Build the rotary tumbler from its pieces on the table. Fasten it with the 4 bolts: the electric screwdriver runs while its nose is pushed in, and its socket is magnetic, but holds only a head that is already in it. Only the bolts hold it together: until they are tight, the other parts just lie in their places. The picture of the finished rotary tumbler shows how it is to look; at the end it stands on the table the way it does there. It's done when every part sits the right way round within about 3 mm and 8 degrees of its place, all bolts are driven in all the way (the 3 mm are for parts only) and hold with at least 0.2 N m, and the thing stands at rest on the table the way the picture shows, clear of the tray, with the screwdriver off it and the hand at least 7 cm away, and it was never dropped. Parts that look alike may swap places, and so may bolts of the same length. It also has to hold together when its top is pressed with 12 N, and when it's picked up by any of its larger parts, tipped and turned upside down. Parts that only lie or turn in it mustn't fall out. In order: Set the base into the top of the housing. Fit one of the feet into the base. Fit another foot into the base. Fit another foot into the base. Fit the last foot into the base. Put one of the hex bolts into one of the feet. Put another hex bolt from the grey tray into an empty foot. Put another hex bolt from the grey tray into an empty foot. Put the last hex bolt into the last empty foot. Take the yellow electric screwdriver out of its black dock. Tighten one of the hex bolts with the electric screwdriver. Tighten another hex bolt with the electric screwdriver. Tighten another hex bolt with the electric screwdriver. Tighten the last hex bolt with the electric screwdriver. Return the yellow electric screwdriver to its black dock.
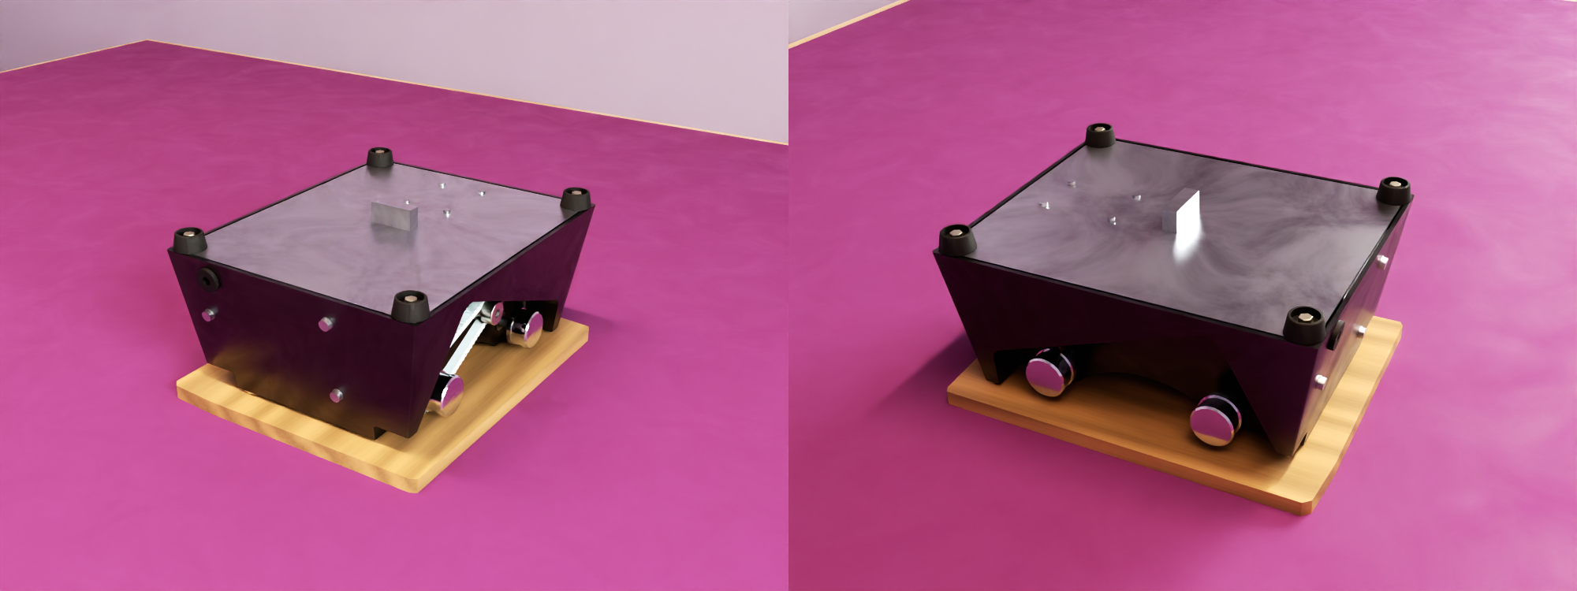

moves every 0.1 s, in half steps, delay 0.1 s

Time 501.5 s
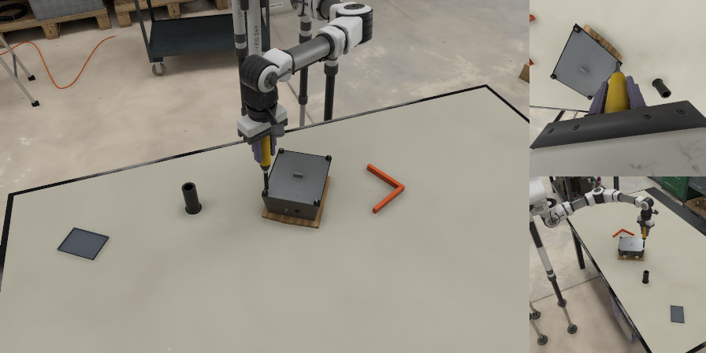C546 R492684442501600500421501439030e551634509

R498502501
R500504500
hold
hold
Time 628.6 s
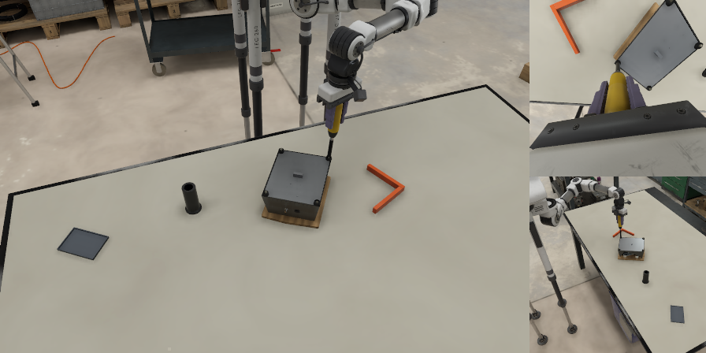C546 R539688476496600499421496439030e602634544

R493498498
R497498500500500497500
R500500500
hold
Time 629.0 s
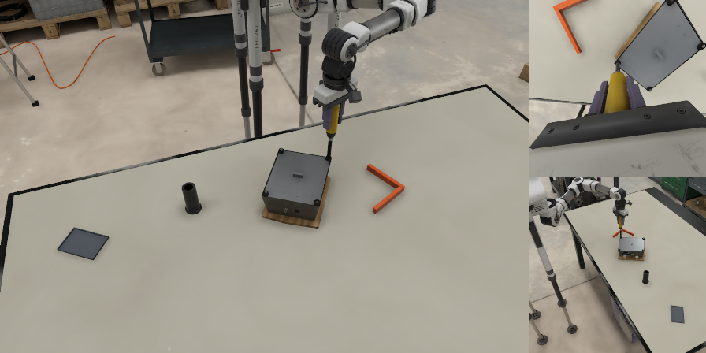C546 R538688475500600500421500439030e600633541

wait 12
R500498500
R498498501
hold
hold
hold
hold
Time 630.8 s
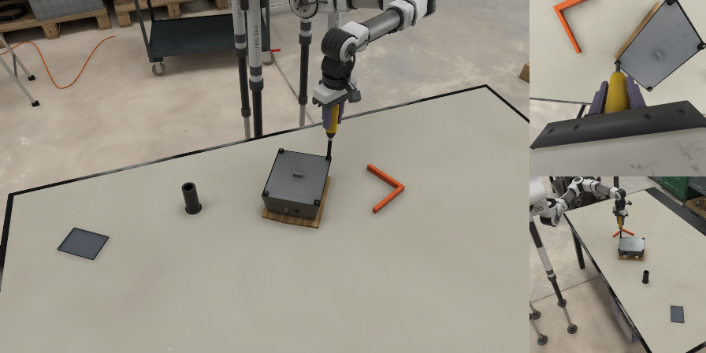C546 R538688476500600500421500439030e600633541

R500500500
hold
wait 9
R498504501
R498508501
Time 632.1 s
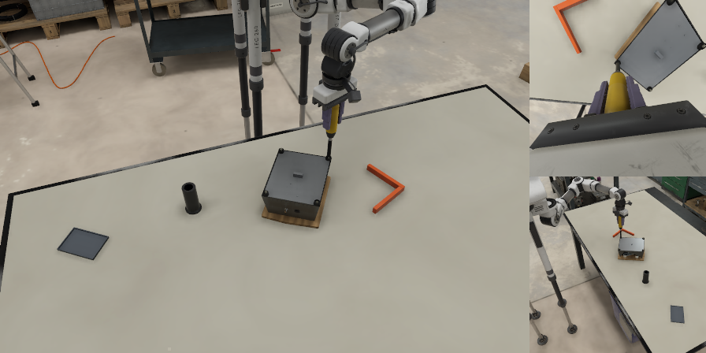C546 R538688476500600500421500439030e600633541

R500512500
R500510500
R500506500
hold
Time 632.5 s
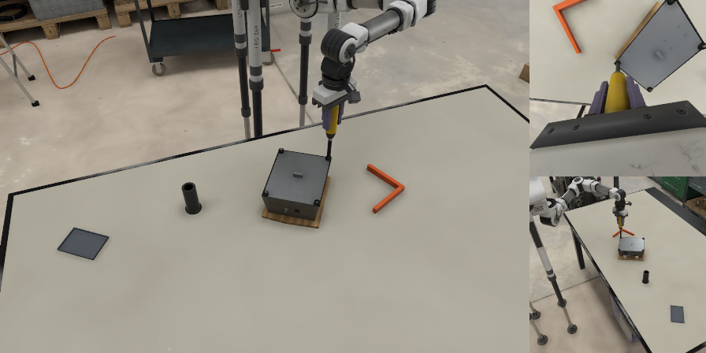C546 R538688475500600500421500439030e600633541

R501508502
hold
hold
R500508500
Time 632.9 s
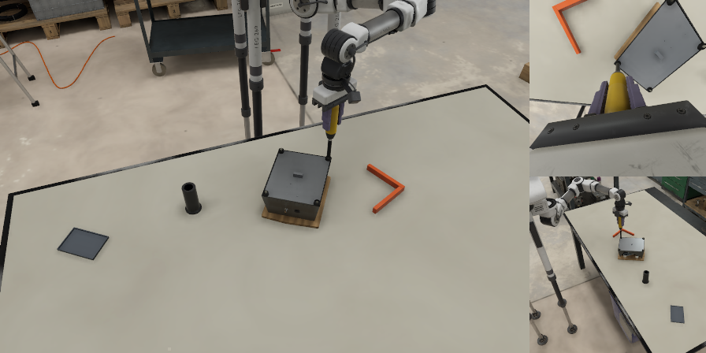C546 R538688476500600499421500439030e600633541

hold
hold
R501508502
hold
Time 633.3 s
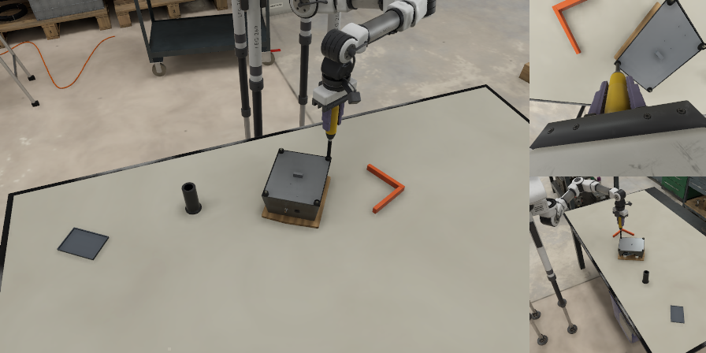C546 R538689475500600500421500439030e600633541

hold
R500508500
hold
R500510500
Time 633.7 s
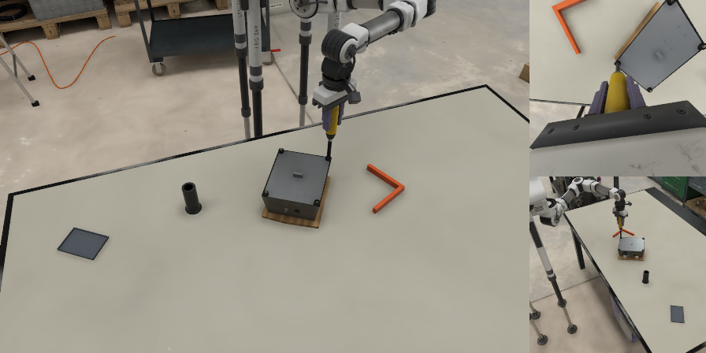C546 R538689476500600499421500439030e600633541

hold
hold
hold
hold
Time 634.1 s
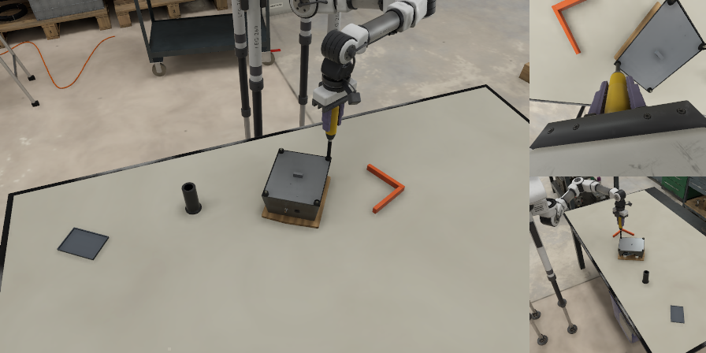C546 R538689475500600500421500439030e600633541

hold
R500508503
hold
R501510502
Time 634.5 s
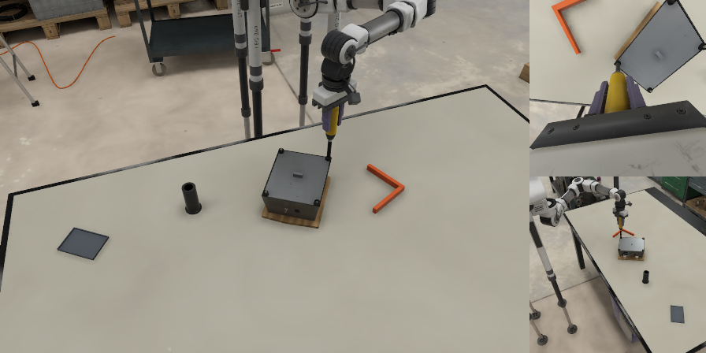C546 R538689475500600499421500439030e600634541

R500508500
R500508500
hold
hold
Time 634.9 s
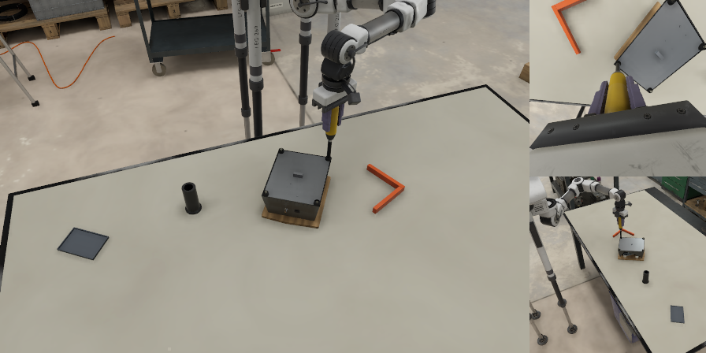C546 R538689476500600499421500439030e600634541

R501510502
hold
hold
hold
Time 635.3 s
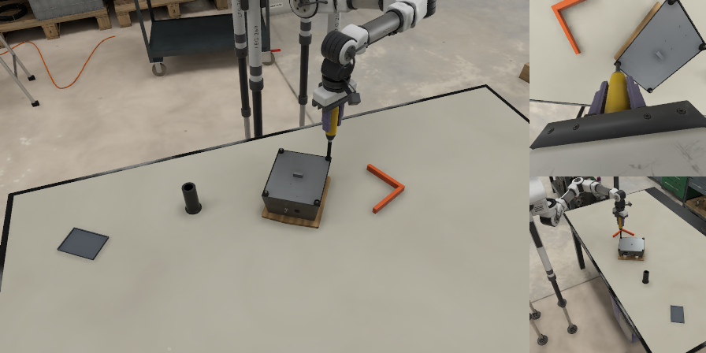C546 R538690476500600499421500439030e600634541

hold
hold
hold
hold
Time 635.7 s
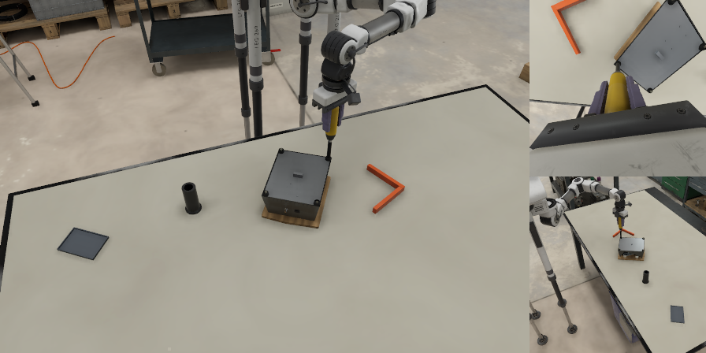C546 R538690476500600499421500439030e600634541

R500508500
R500510500
hold
hold
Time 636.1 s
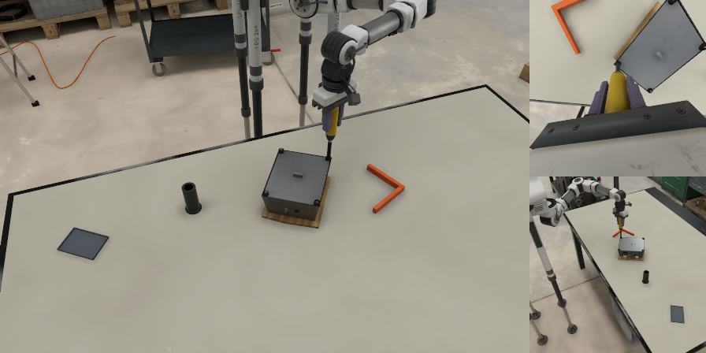C546 R538690476500600500421500439030e600634541

hold
hold
hold
Re498496501
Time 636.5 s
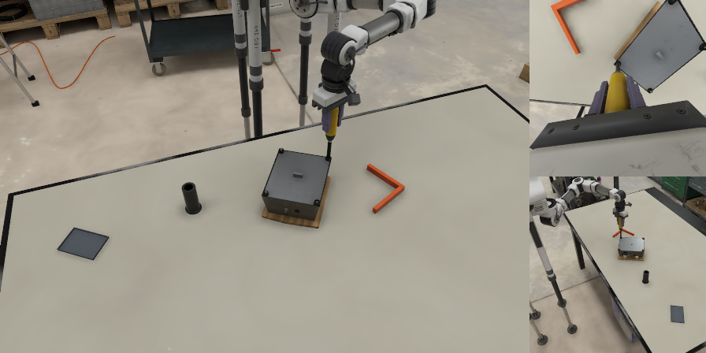C546 R538690475500600500421500439030e600634541

hold
hold
hold
hold
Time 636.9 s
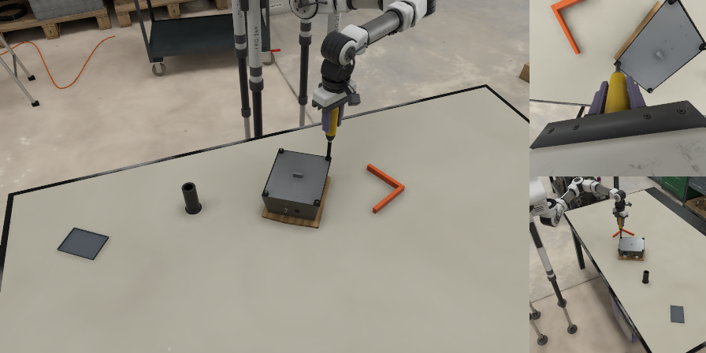C546 R538690475500600500421500439030e600633541

hold
hold
hold
hold
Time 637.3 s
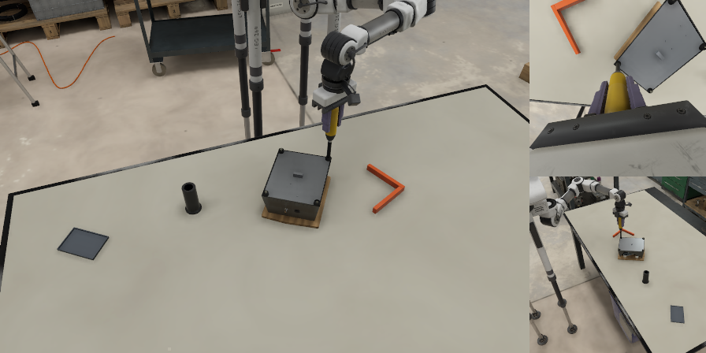C546 R538690475500600500421500439030e600633541

hold
hold
hold
hold
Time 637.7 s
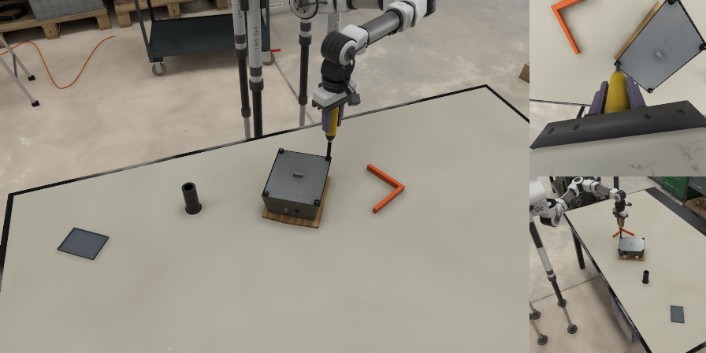C546 R538690475500600500421500439030e600633541

hold
hold
hold
hold
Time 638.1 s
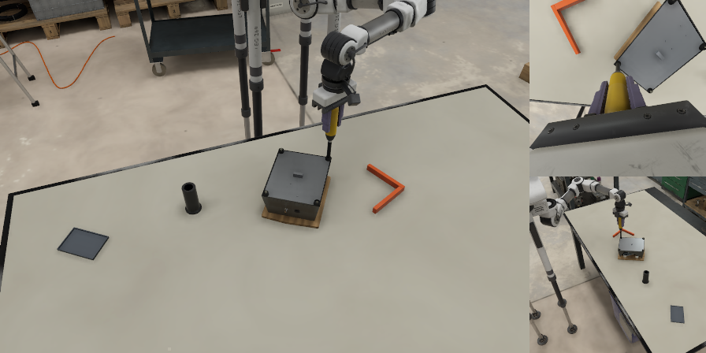C546 R538690475500600500421500439030e600633541

hold
hold
hold
hold
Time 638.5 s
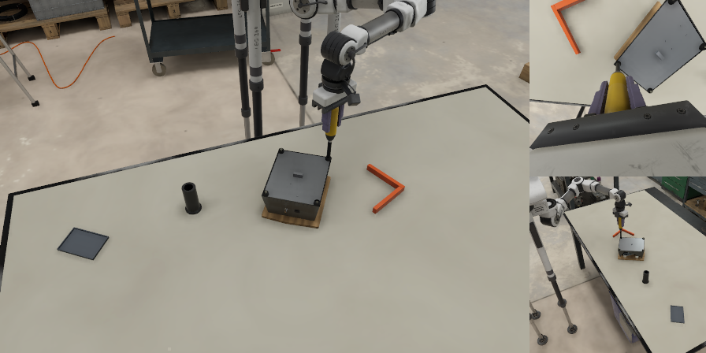C546 R538690475500600500421500439030e600633541

hold
hold
hold
hold
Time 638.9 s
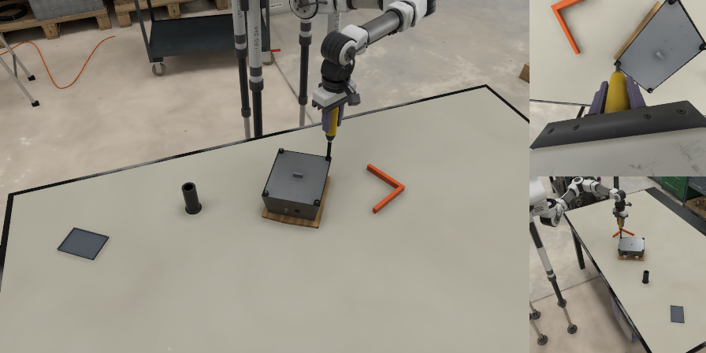C546 R538690475500600500421500439030e600633541

hold
hold
hold
hold
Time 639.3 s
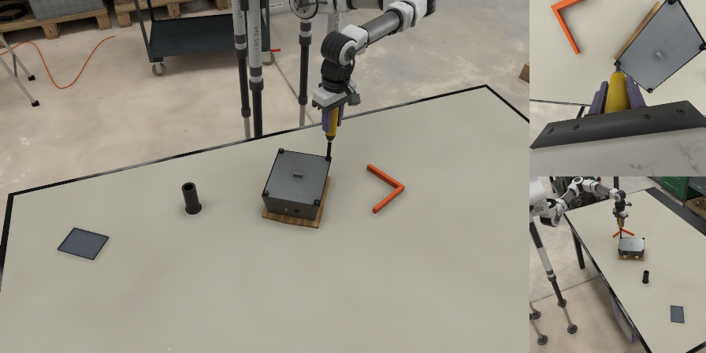C546 R538690475500600500421500439030e600633541

hold
hold
hold
hold
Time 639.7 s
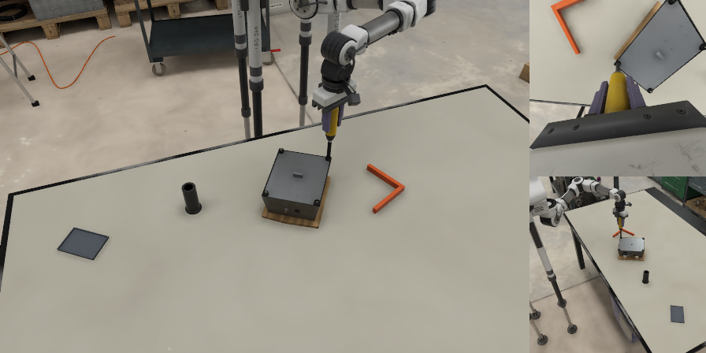C546 R538690475500600500421500439030e600633541

hold
hold
hold
hold
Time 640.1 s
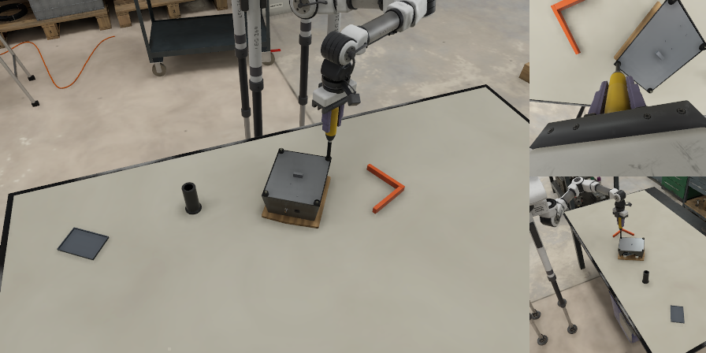C546 R538690475500600500421500439030e600633541

hold
hold
hold
R501498502
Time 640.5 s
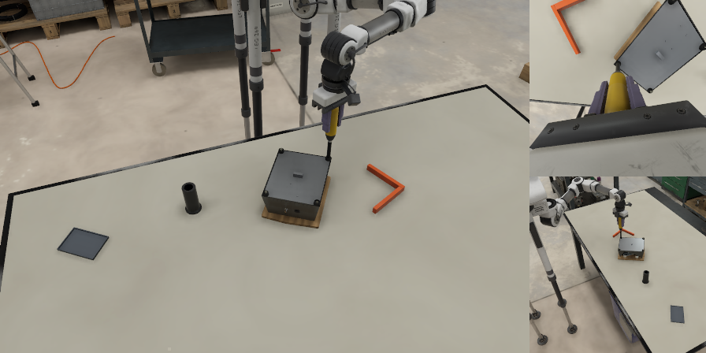C546 R538690475500600500421500439030e600633541

R498484501
R483468504
R458452510
R432454516
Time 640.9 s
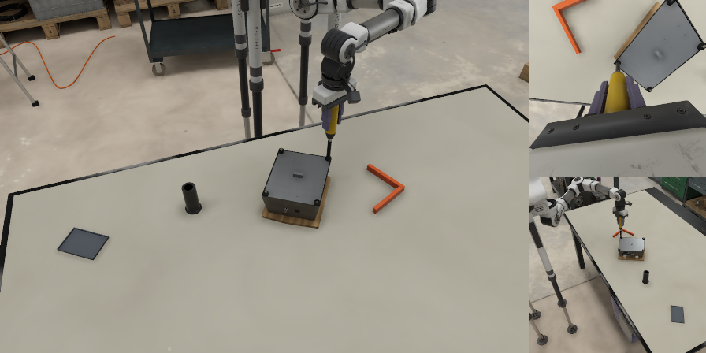C546 R537687476500600500421500439030e599631541

R413470519
R403486522
R400490525
R410502521
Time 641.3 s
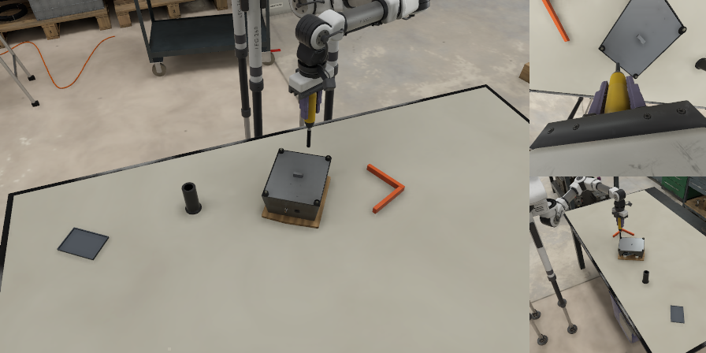C546 R521681479501600500421501439030e592627535

R428516514500502500500
R458526507
R481524503
R496514501
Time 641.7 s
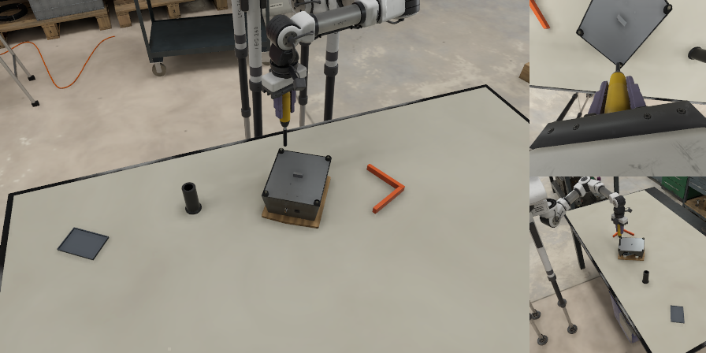C546 R506683482501600500420501440030e584626528

hold
R503500500
hold
hold
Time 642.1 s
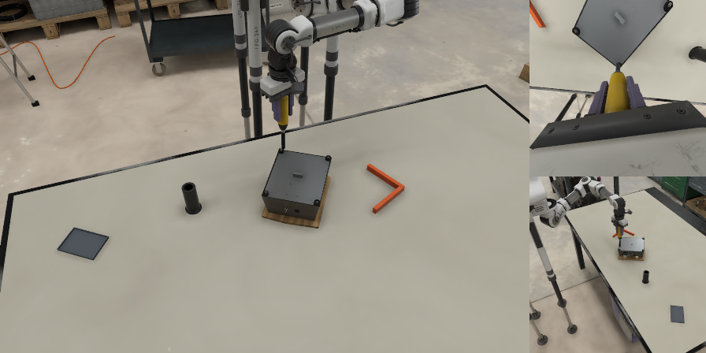C546 R505685483501600500420501440030e584627527

hold
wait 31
R499498498501500502500
R496500498506500500500
R493502495510500499500
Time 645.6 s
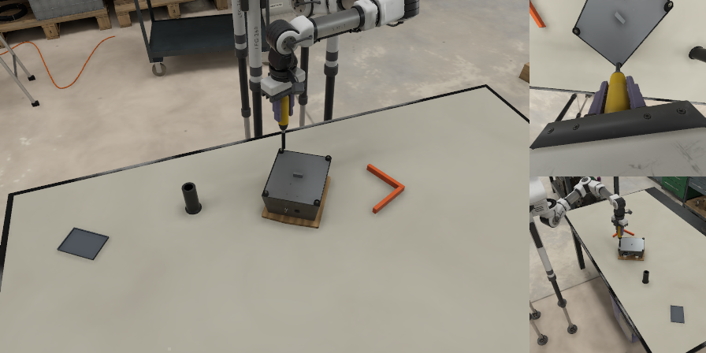C546 R505685482500600501420501440030e584628527

R492504494511500498500
R491504492513500500500
R491502492513500500500
R492502494510500499500
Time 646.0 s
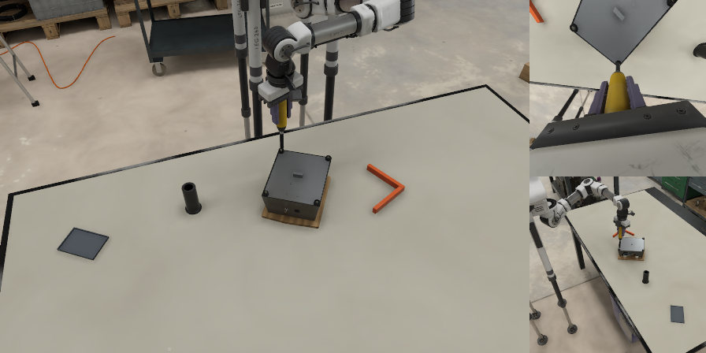C546 R504686481501600510420506440030e580629524

R495502497506500498500
hold
R500500500
hold
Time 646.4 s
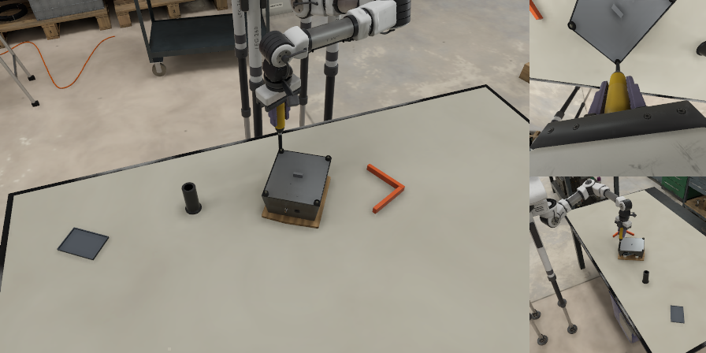C546 R503687480502599513420510440030e577630522

R500500500
hold
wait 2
Re503508497
hold
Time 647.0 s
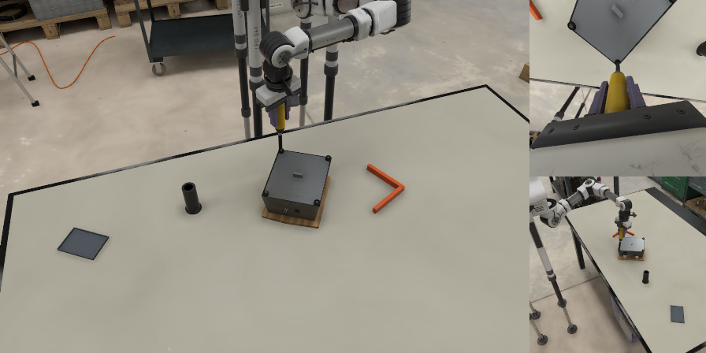C546 R503687480502599513420509440030e578630522

hold
hold
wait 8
R503498500
hold
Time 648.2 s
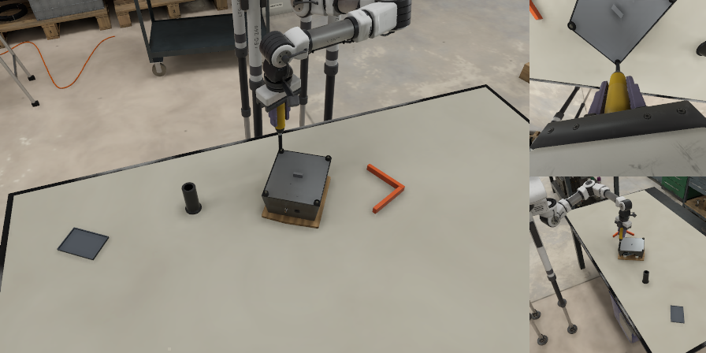C546 R503687480502599513420509440030e578631522

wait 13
R500500500
hold
hold
R500500500
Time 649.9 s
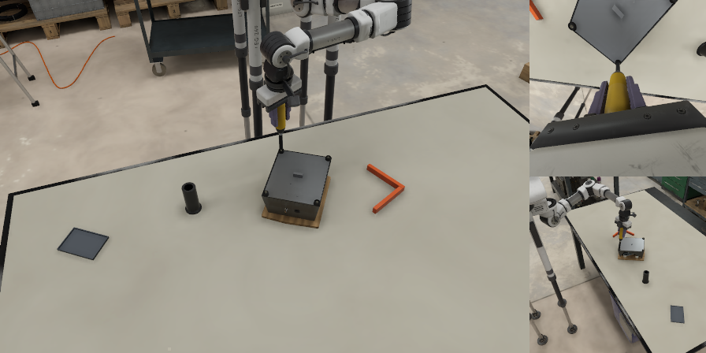C546 R503687480502599513420509440030e578631522

hold
R501502502
hold
R500502500
hold
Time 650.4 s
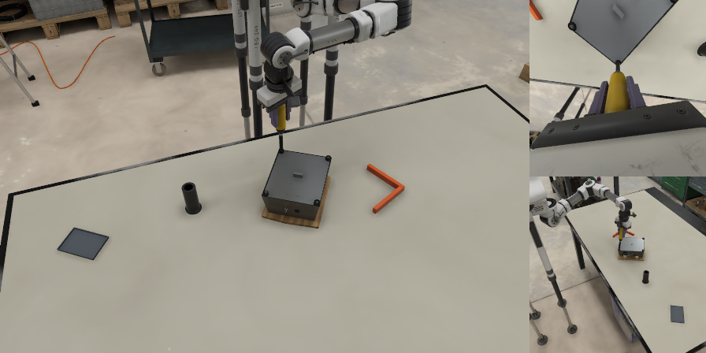C546 R504688481502599513420509440030e578631522

hold
hold
R500500500
hold
R500502500
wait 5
Re504516499
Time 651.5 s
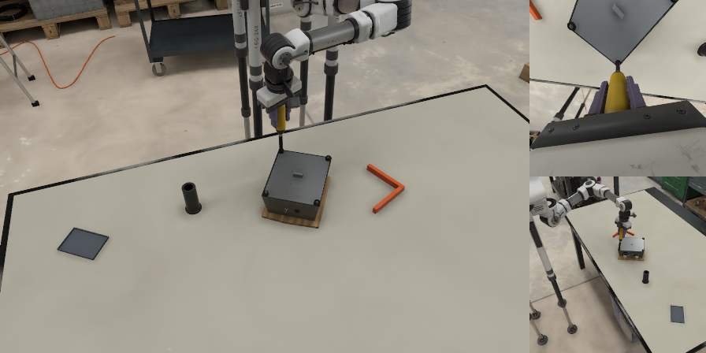C546 R503688480502599513420509440030e578632521

hold
hold
hold
hold
R501500502497500500500
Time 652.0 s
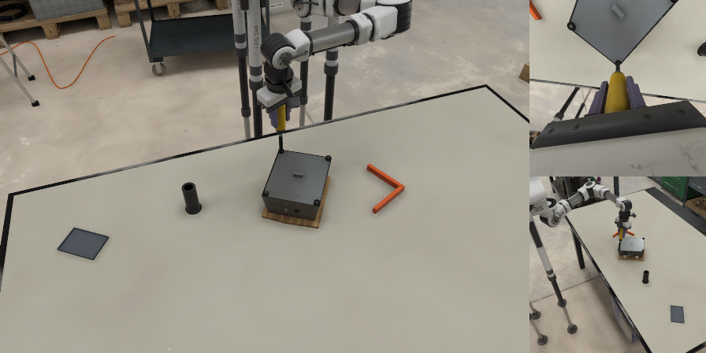C546 R503688480502599513420509440030e578634521

R502500506493500501500
R502498509491500502500
R501498510490500501500
R501498510490500501500
